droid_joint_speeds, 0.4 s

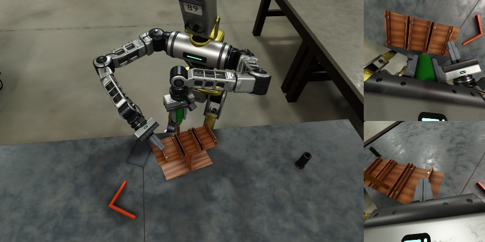R joints 83 37 -91 90 -63 32 -40, 533 6 980, 24 82 -52, 96 -28 0, 0. L joints 115 19 -94 88 -70 97 111, 440 50 1095, 5 4 -100, 67 -75 0, 33. Torso joints 396. Base. Camera 1042 269 1880, -59 -20 -78, -36 93 3

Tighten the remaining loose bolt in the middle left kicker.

[0.00, 0.00, 0.00, 0.00, 0.00, 0.00, 0.00, 0.95, -0.02, -0.01, -0.01, 0.00, -0.02, -0.02, 0.00, 1.00, 0.000, 0.000, 0.000, 0.000]
